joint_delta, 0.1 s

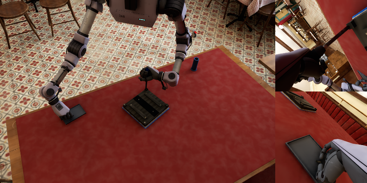R joints 35 14 38 51 -72 -94, 539 -313 4, 1 0 -100, 34 94 0, 5, tips 15 32 108, 22 60 110, 5 44 74, -11 40 66, -27 38 60. L joints -30 13 98 -83 87 -27, 223 76 179, 58 -82 -4, 81 57 11, 0, tips 34 -64 103, 21 -39 66, 5 -38 67, -11 -33 62, -26 -31 59. Torso joints 546. Base. Camera 1147 357 1205, -61 -19 -77, -29 96 0

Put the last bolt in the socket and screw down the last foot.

R511499473501510487500t500501500i500500500m500500500r500500500l500500500 L500499492502503487500t500499499i498494493m503492489r502492492l501490488
